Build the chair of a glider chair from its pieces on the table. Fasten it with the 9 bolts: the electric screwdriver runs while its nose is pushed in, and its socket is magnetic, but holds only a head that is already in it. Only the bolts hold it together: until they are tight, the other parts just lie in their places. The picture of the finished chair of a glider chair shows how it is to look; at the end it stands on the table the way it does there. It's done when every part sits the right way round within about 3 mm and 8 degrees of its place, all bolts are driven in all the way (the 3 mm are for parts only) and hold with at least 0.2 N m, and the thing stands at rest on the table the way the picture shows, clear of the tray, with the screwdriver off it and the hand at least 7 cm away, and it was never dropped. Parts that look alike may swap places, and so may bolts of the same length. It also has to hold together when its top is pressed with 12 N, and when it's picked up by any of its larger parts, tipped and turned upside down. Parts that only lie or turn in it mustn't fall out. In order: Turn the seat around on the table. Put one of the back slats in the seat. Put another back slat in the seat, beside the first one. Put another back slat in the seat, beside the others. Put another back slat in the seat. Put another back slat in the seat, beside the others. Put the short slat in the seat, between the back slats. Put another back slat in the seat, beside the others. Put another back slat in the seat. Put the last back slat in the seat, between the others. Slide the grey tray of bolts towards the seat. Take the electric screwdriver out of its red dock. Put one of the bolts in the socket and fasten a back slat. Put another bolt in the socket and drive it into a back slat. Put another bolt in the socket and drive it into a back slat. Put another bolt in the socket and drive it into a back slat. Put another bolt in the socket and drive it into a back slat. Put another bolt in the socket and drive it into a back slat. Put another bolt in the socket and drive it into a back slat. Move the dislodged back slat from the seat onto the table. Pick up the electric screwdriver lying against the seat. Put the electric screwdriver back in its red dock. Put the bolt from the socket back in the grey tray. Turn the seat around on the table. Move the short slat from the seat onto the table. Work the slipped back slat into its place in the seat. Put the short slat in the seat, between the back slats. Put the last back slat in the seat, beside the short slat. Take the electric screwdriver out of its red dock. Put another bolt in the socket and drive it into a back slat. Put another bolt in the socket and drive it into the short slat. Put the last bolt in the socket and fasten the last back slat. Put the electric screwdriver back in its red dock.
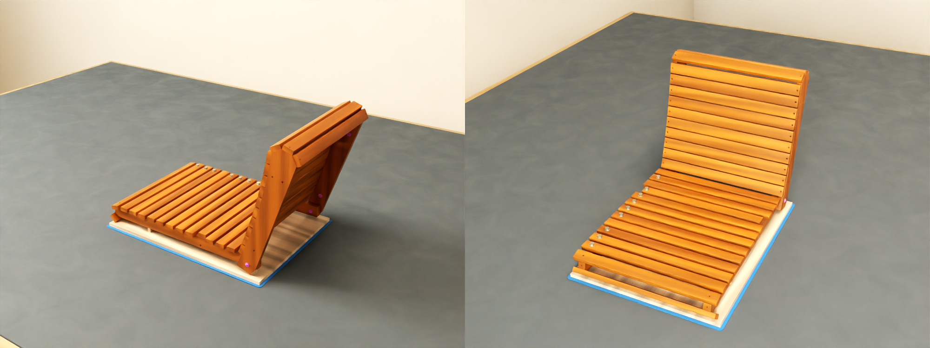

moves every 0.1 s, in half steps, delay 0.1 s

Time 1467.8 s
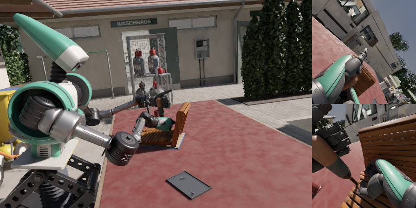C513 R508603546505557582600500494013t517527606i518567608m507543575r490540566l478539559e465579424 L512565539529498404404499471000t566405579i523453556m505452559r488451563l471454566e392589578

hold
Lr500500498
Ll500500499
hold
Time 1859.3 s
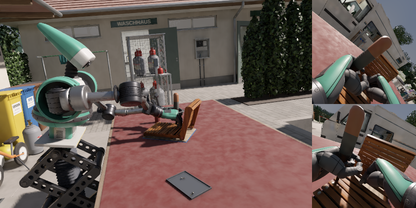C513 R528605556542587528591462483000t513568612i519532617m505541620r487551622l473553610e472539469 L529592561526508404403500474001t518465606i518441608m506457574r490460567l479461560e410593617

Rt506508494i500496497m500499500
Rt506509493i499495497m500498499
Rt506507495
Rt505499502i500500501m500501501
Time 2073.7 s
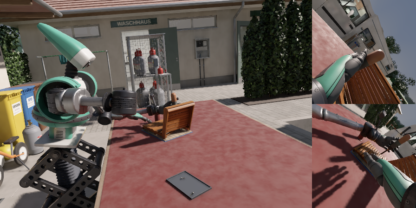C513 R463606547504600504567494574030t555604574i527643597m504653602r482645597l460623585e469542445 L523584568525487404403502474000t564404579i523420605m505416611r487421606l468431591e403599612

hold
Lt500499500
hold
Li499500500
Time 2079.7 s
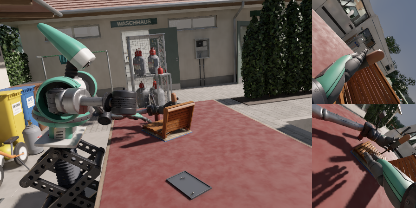C513 R463606547504600504567494574030t555604574i527643597m504653602r482645597l460623585e469542445 L523584568525487404403502474000t565404580i523420605m505416611r487421606l468431591e403599612

Lt495498499
hold
Lt501501500
Lt504503501
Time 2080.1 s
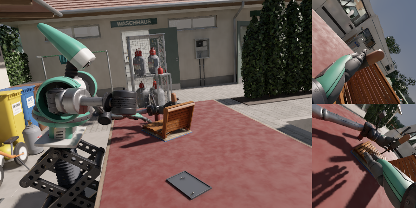C513 R463606547504600504567494574030t555604574i527643597m504653602r482645597l460623585e469542445 L523584568525487404403502474000t561402579i523420605m505416611r487421606l468431591e403599612

Lt505503501i500500501
hold
L500498500t503502500
L502498501500498500500
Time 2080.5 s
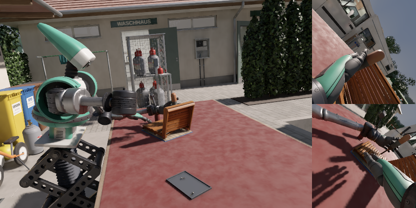C513 R463606547504600504567494574030t555604574i527643597m504653602r482645597l460623585e469542445 L523584568525487404403502474000t565405580i523419605m505416611r487421606l468431591e403599612

L506500502500496500500t501501500i500500499
L508500503500494500500
L512500503500492500500t499499500
L514498504502492501500t498498500
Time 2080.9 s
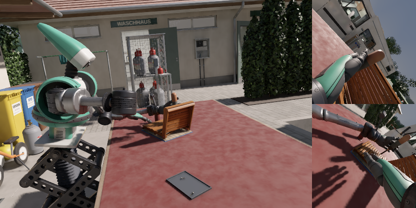C513 R463606547504600504567494574030t555604574i527643597m504653602r482645597l460623585e469542445 L524584568527487405404502472000t566406580i523420605m505416611r487421606l468431591e404599612

L516498505502492501500
L516498508503492502500
L516498508503492502500
L515496510505494503500
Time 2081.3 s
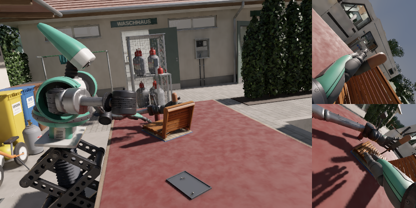C513 R463606547504600504567494574030t555604574i527643597m504653602r482645597l460623585e469542445 L527584569532488406406501467000t565404580i523420605m505416611r487421606l468431591e405599612

L513492509507496504500
L512488508508500503500
L511482509508502503500
L508476510507504504500
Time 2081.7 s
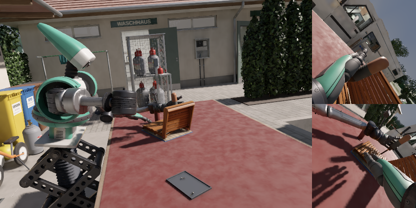C513 R463606547504600504567494574030t555604574i527643597m504653602r482645597l460623585e469542445 L530582571535493407406501465000t564404580i523420605m505416611r487421606l468431591e407596616

L505466510507506504500
L501460506508506503500
L499456502506506502500
L497458498503506502500
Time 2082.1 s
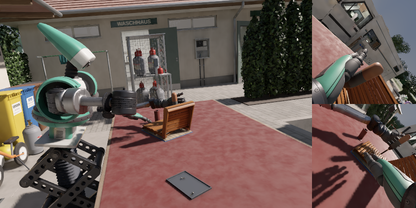C513 R463606547504600504567494574030t555604574i527643597m504653602r482645597l460623585e469542445 L531577573532498405405500468000t564404580i523420605m505416611r487421606l468431591e410590621

L498460496502506501500
L498468496
L498476499
L498486499
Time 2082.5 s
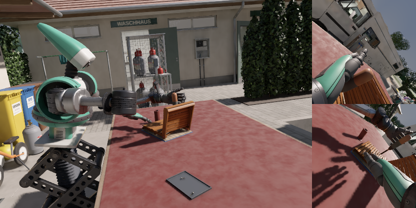C513 R463606547504600504567494574030t555604574i527643597m504653602r482645597l460623585e469542445 L531569572529500404404500471000t564404580i523420605m505416611r487421606l468431591e412585625

hold
hold
hold
hold
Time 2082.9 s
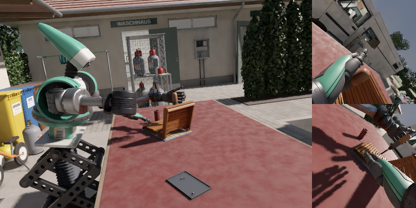C513 R463606547504600504567494574030t555604574i527643597m504653602r482645597l460623585e469542445 L531568572529500404404500471000t564404580i523420605m505416611r487421606l468431591e412585626

hold
hold
hold
hold
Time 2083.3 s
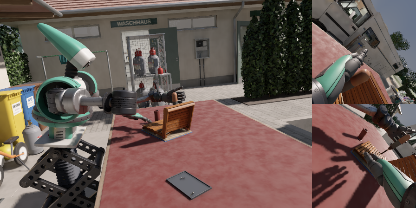C513 R463606547504600504567494574030t555604574i527643597m504653602r482645597l460623585e469542445 L531568572529500404404500471000t564404580i523420605m505416611r487421606l468431591e412585626

hold
hold
hold
hold
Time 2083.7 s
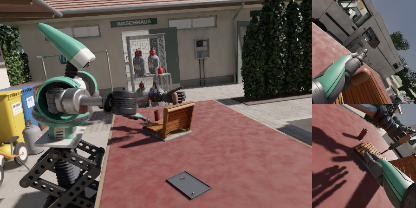C513 R463606547504600504567494574030t555604574i527643597m504653602r482645597l460623585e469542445 L531568572529500404404500471000t564404580i523420605m505416611r487421606l468431591e412585626

hold
hold
hold
hold
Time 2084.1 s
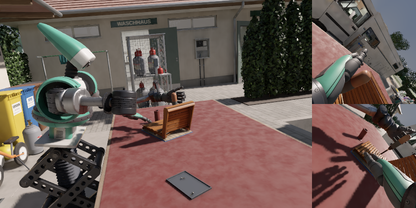C513 R463606547504600504567494574030t555604574i527643597m504653602r482645597l460623585e469542445 L531568572529500404404500471000t564404580i523420605m505416611r487421606l468431591e412585626

hold
hold
hold
hold
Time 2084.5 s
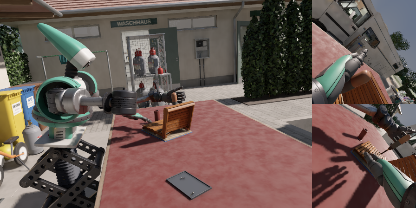C513 R463606547504600504567494574030t555604574i527643597m504653602r482645597l460623585e469542445 L531568572529500404404500471000t564404580i523420605m505416611r487421606l468431591e412585626

hold
hold
hold
hold
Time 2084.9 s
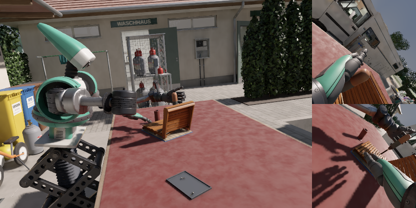C513 R463606547504600504567494574030t555604574i527643597m504653602r482645597l460623585e469542445 L531568572529500404404500471000t564404580i523420605m505416611r487421606l468431591e412585626

hold
hold
hold
hold
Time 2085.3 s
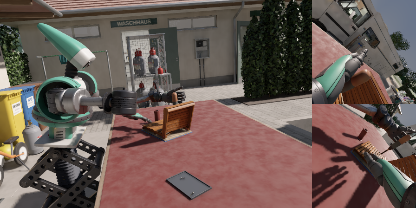C513 R463606547504600504567494574030t555604574i527643597m504653602r482645597l460623585e469542445 L531568572529500404404500471000t564404580i523420605m505416611r487421606l468431591e412585626

hold
hold
hold
hold
